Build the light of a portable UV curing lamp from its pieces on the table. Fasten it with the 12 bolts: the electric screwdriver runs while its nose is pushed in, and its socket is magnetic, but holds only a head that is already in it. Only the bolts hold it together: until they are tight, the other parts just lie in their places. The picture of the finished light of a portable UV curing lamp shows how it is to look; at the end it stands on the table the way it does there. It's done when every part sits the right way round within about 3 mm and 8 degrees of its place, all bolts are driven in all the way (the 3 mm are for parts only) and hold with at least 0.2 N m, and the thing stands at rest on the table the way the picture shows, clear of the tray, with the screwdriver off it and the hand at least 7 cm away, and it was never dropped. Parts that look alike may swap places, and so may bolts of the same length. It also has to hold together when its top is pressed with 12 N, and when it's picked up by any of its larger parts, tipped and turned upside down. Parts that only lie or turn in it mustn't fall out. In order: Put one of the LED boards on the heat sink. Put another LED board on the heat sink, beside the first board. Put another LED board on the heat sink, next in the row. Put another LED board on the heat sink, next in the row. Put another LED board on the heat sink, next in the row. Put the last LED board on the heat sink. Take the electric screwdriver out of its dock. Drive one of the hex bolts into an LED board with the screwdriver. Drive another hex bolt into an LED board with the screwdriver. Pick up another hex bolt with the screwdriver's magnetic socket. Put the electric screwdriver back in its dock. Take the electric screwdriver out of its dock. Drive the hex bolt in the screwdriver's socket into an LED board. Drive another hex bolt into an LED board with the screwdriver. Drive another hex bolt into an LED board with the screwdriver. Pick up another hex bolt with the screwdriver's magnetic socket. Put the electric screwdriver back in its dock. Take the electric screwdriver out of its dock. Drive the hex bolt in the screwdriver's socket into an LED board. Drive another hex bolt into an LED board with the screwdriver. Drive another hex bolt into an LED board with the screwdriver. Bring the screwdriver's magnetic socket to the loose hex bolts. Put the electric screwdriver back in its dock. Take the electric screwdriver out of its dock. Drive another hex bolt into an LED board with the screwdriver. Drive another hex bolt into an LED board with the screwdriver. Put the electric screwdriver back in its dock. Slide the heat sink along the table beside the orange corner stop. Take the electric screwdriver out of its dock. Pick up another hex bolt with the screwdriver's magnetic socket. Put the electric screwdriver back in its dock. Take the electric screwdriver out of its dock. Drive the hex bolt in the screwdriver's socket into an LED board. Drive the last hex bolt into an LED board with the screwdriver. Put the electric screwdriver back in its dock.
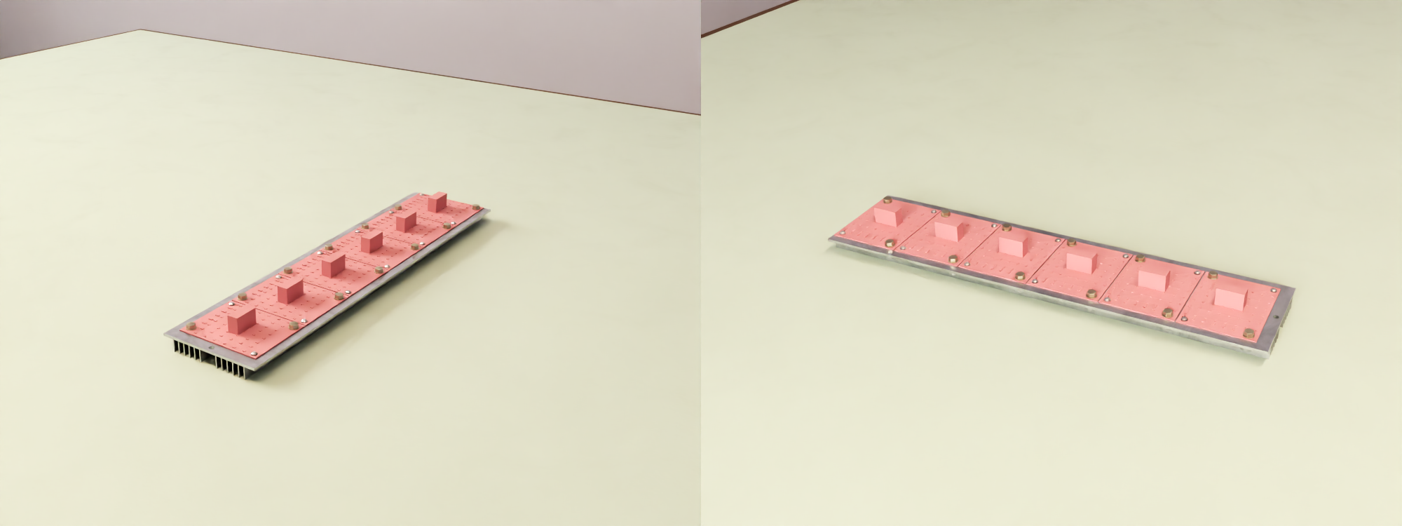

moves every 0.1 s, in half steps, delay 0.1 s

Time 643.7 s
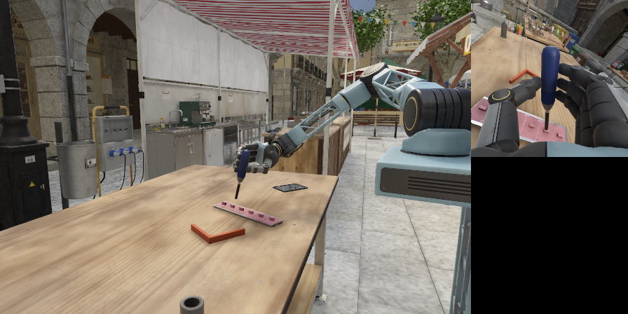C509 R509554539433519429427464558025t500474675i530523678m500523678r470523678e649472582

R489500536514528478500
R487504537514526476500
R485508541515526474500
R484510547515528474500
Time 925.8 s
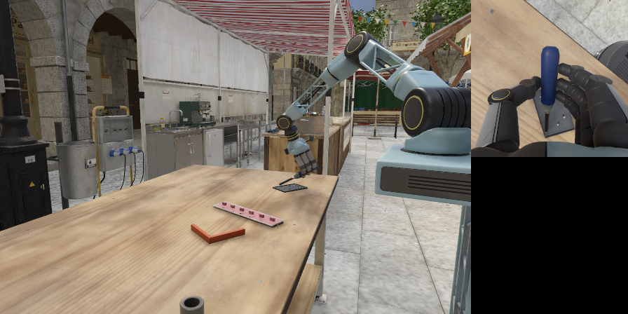C509 R591581642540592507520500402025t500474675i530522678m500522678r470522678e628447573

hold
hold
hold
hold
hold
hold
hold
hold
hold
hold
hold
hold
hold
hold
hold
hold
hold
hold
hold
Rr500485494
hold
hold
hold
hold
hold
hold
hold
hold
hold
hold
hold
hold
hold
hold
hold
hold
hold
hold
hold
hold
hold
hold
hold
hold
hold
hold
hold
hold
hold
hold
hold
Rr500485495
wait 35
R498496499
R498494496i500487496
R496486488500502500500
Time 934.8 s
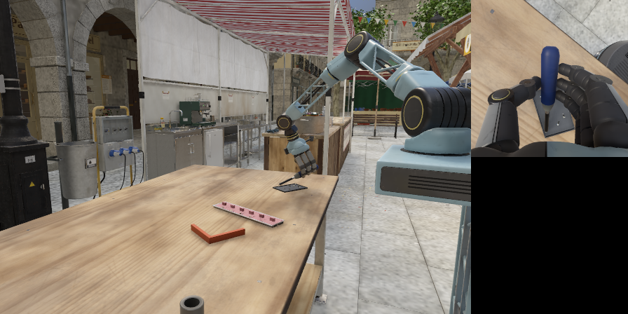C509 R591581642540592507520500402025t500474675i530522678m500522678r470522678e628447573

R494474477501504498500
R486462455501508496500
R481454435500514493500
R476454417500520488500e473460472
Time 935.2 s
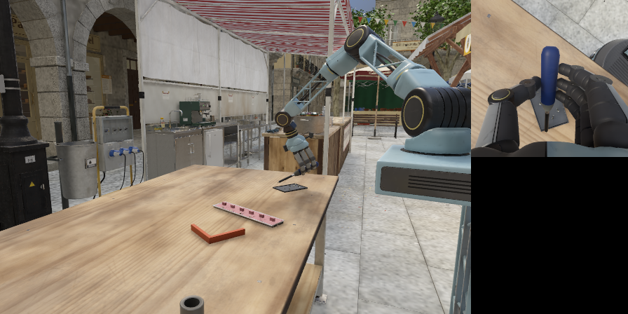C509 R589575635542591506515500401025t500474675i530523678m500522678r470522678e627442570

R472456408500524486500
R467462401499530483500
R463468399499534480500
R460476397495536478500e444502490
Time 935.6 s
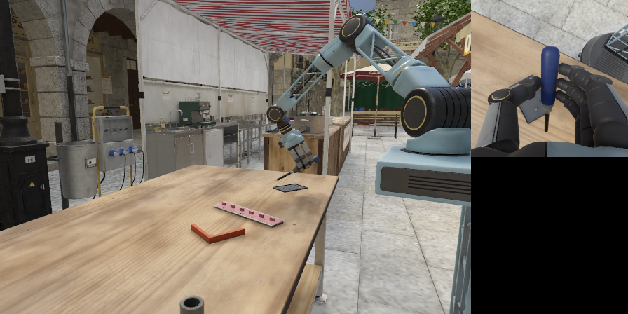C509 R583566615552586498496500400025t500474675i530523678m500522678r470522678e619433564

R457480398493538478500
R453480400493538478500
R449480402493538478500
R446480404490540479500
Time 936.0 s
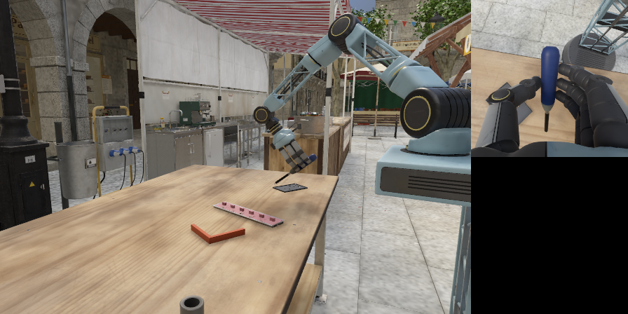C509 R574562593561576480470500405025t500474675i530523678m500522678r470522678e607433561

R445480409487540480500e458530506
R445480413487540480500
R444482418486540481500
R445482423485540483500
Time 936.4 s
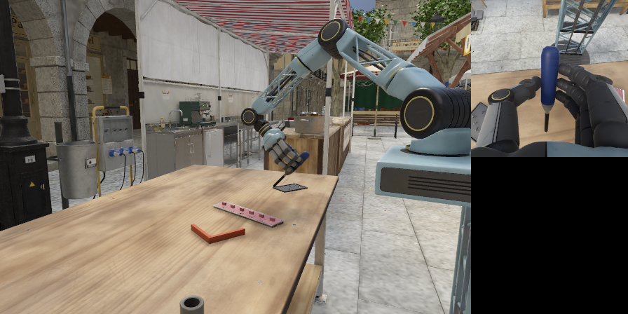C509 R562557573563565457444500417025t500474675i530523678m500522678r470522678e598438560

R446482429485538483500m500486495
R449482433484538485500
R448484437483538486500
R449488443482536488500
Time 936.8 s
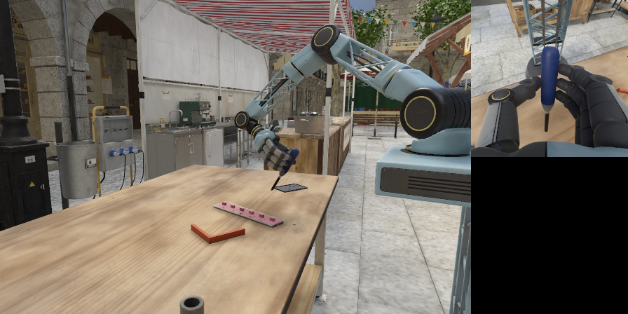C509 R551554557555552435423501436025t500474675i530523678m500522678r470522678e592443561

R451492447481536490500
R453492452479536491500e507530522
R458490455481536492500
R461494458481536492500
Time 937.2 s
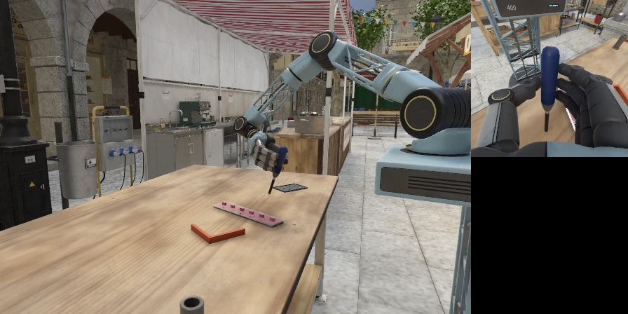C509 R540551546540538417410500457025t500474675i530523678m500522678r470522678e590448564

R463496459480536494500
R465496463479536496500
R468496465481536497500
R471498464481534500500
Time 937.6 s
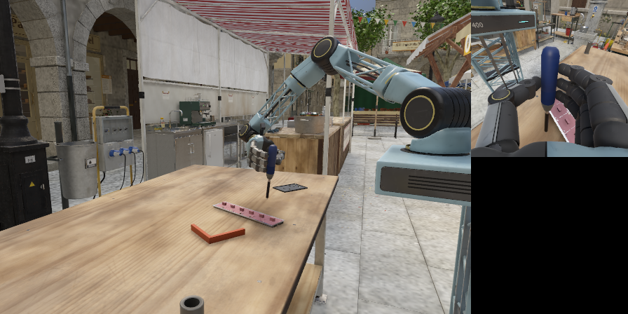C509 R532550537519525405402500480025t500474675i530523678m500522678r470522678e593452567

R476498463481534500500
R483498465481534500500
R485498464480534501500
R487504465482532502500
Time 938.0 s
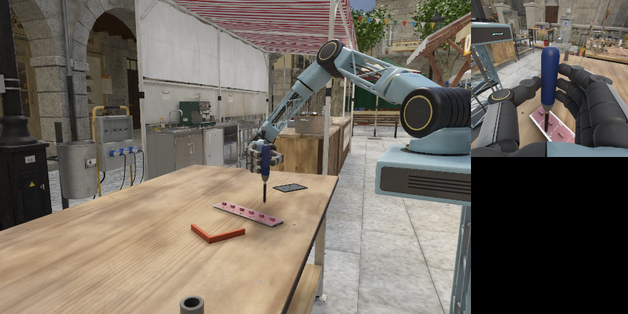C509 R527550529496512401400500504025t500474675i530523678m500522678r470522678e600454571

R488512468484530502500
R488520471487524501500
R490526472489518502500
R492528476493512503500
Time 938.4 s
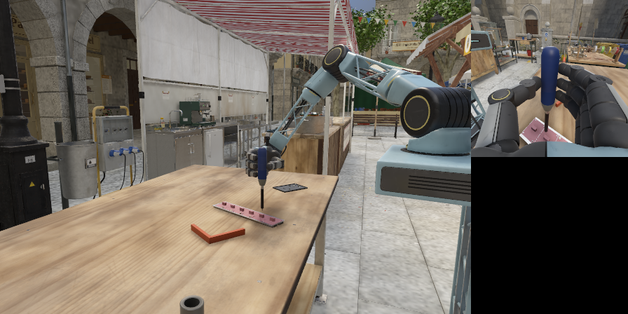C509 R524553522478501403403501522025t500474675i530523678m500522678r470522678e607459575

R496524481496508502500
R499516487
R500508493500502500500
R501502496
